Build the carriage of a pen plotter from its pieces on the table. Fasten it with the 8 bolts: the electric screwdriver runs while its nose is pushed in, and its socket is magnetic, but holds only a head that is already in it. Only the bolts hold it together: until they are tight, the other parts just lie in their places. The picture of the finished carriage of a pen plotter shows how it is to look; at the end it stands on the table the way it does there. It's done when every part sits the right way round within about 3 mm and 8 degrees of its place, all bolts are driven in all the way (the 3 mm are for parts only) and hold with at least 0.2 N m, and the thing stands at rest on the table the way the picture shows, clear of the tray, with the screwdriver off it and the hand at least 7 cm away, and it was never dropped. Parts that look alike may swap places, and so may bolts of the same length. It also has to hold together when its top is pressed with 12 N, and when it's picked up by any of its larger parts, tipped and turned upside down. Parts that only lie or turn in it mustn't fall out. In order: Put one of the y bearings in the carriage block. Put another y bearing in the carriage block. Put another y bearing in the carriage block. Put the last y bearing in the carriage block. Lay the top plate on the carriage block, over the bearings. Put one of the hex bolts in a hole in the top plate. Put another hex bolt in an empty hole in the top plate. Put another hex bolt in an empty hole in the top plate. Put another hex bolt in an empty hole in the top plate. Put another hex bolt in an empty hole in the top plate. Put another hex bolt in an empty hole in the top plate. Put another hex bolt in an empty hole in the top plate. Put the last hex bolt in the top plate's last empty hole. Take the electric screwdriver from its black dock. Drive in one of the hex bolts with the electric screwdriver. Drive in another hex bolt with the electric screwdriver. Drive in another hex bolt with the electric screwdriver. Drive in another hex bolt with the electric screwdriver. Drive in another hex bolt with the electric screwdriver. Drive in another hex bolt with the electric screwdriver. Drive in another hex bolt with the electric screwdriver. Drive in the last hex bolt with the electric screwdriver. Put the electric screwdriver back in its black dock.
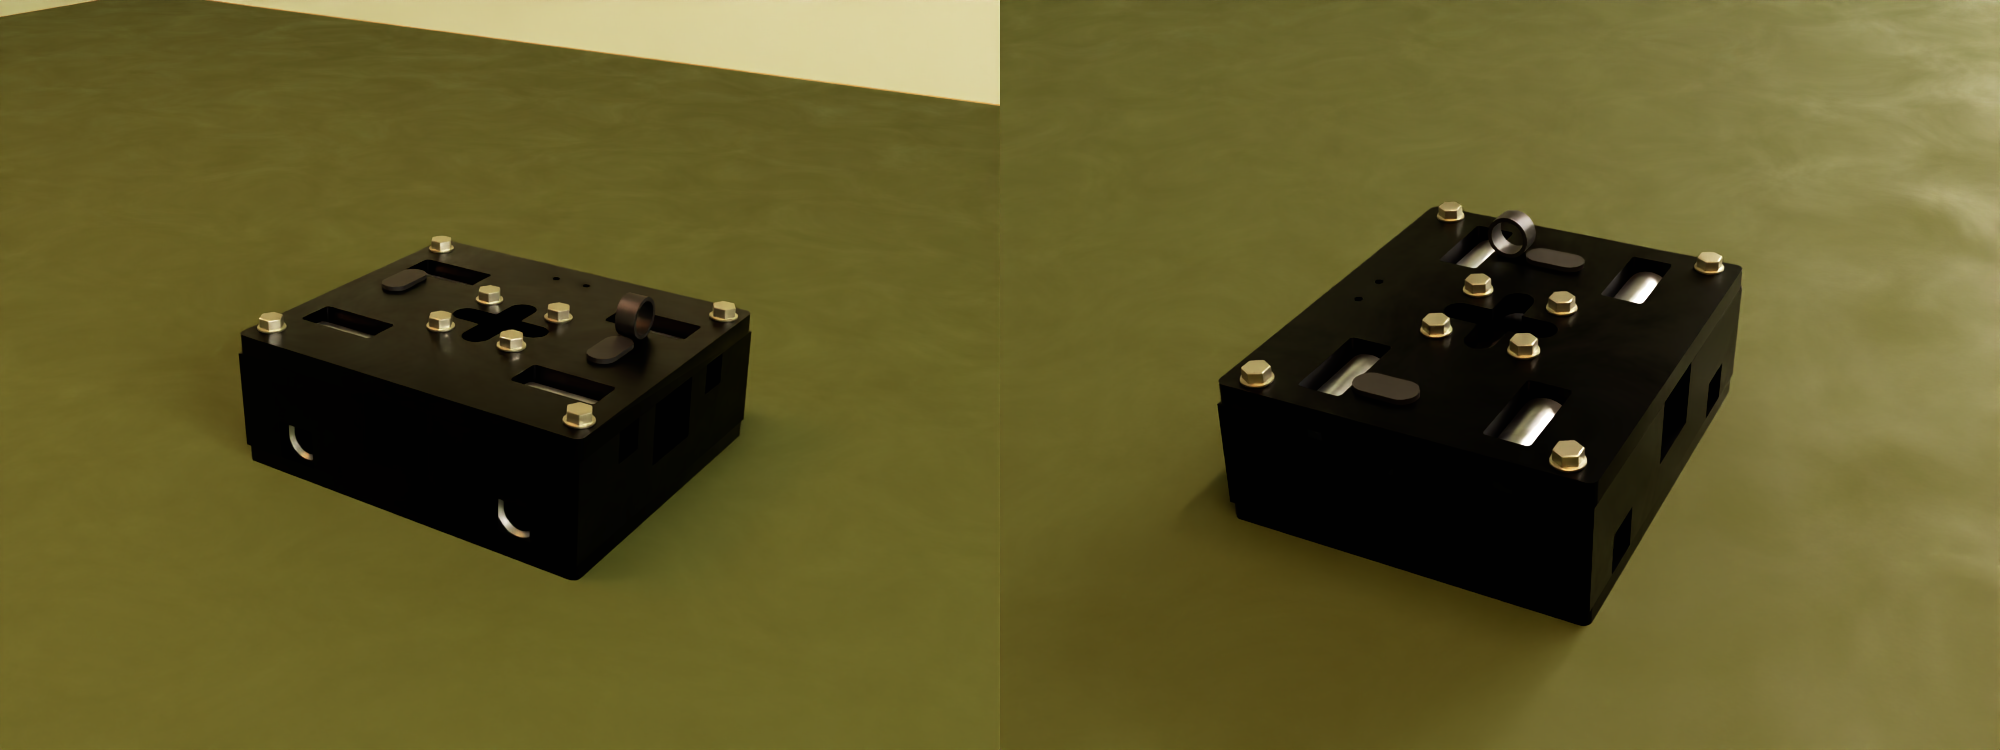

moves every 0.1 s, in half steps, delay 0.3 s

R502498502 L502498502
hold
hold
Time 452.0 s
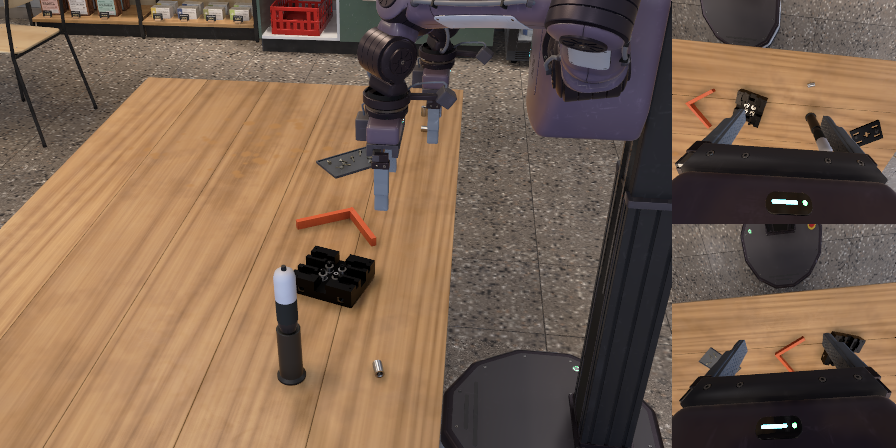C532 R543664594500600500484500401110e545584666 L516651514500600500484500401110e572565466

R502500502
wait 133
R502492502 L502492502
R502478502e500480500 L502476502e496476503
R502462502e498462500 L504460501e496458501
R504450501e498450500 L504450501e494446501
R504446501e498446500 L504446501e494444501
R502446502e498446500 L502444502e494442501
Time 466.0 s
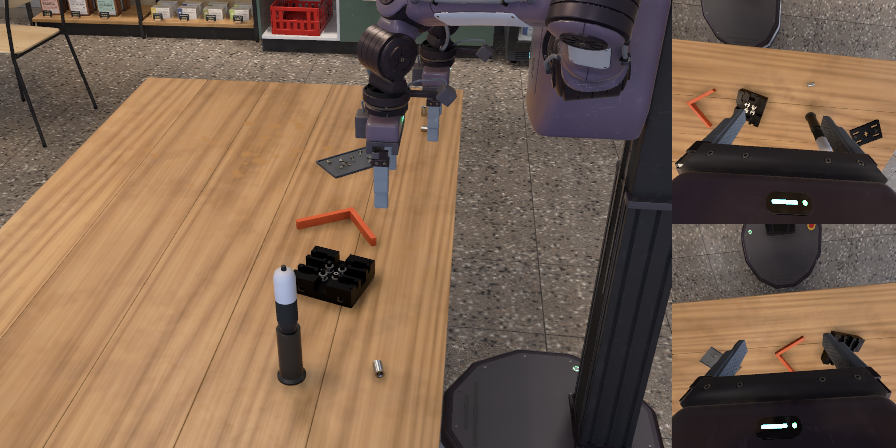C532 R543661594500600500484500401110e545582666 L516649514500600500484500401110e572563466

R502452502e496452501 L502452502e492446499
R502464502e496464501 L502464502e491456498
R502480502 L502478502
L502492502
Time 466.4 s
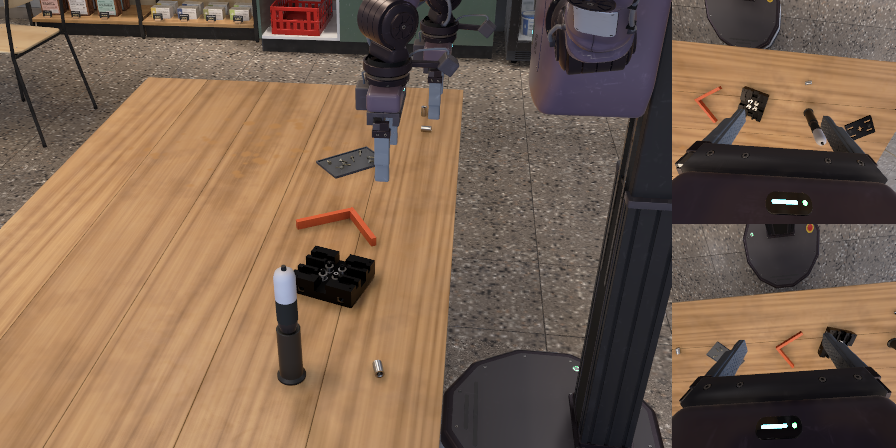C532 R543650594500600500484500401110e545570666 L516637514500600500484500401110e573552467

hold
hold
hold
hold
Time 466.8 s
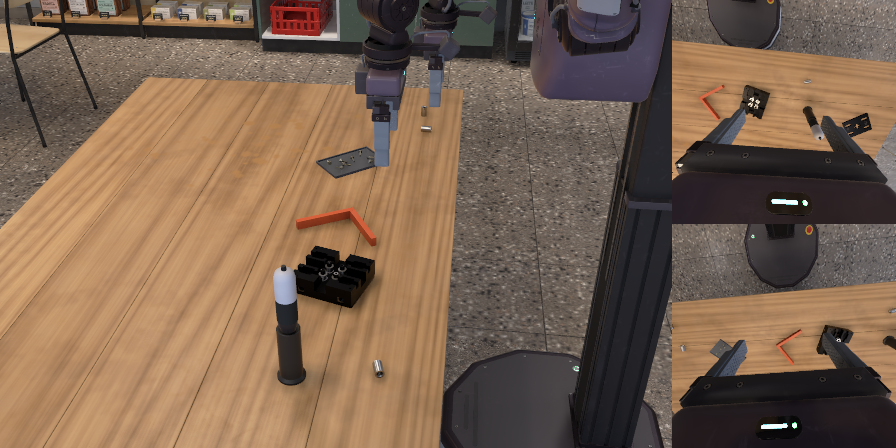C532 R543645594500600500484500401110e545566666 L516632514500600500484500401110e573547467

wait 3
B501499500
B507493500
B518484500
B529474500
